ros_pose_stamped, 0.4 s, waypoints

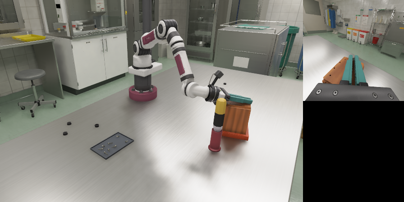R 597 -69 158, 77 60 -21, 61 -79 1, 6. Camera 745 -935 530, -53 73 -43, 81 59 0
pose: {position: {x: 0.5972, y: -0.0692, z: 0.1585}, orientation: {x: -0.737, y: -0.253, z: -0.594, w: 0.200}}
gripper: {position: 0.0060}

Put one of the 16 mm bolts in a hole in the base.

pose: {position: {x: 0.5972, y: -0.0692, z: 0.1586}, orientation: {x: -0.737, y: -0.253, z: -0.594, w: 0.200}}
gripper: {position: 0.0210}
